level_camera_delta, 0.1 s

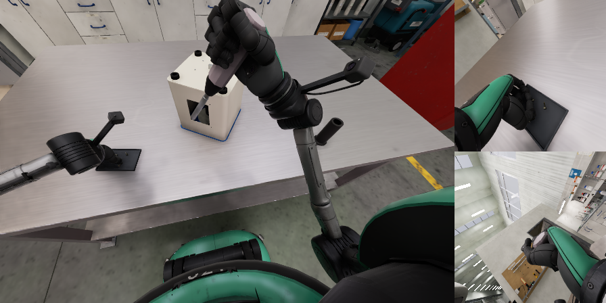R -21 61 213, -76 -46 -46, -28 -41 87, 0, tips 36 65 102, 20 36 71, 5 35 71, -9 30 69, -21 28 67. L -339 443 242, 9 98 17, 88 0 -47, 0, tips 18 -41 105, 20 -54 107, 7 -45 63, -10 -42 56, -22 -42 51. Base. Camera 442, 4 85 53, 100 -5 0

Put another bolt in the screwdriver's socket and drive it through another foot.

R500499500501500500500t497509494i501506482m500506482r498508477l498512477 L500492500t500497499i500505498m500500500r500500500l500500500 B500500500
